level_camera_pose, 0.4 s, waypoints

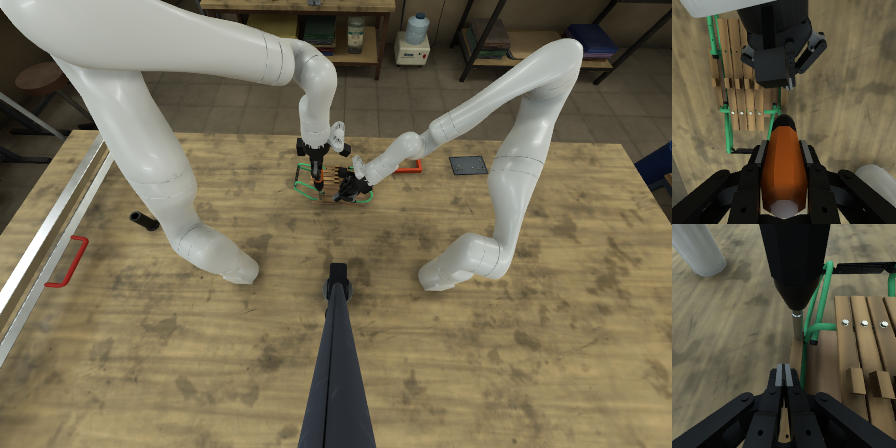R 9 733 439, -71 69 -14, -9 12 99, 1. L -59 587 449, -4 100 1, -4 0 -100, 33. Camera 803, 0 91 41, 100 0 0
R502683360429569486491512599001 L485647362496600501496500400033

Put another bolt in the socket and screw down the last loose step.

R503684360430570485491512599006 L485643362496600500496500400023
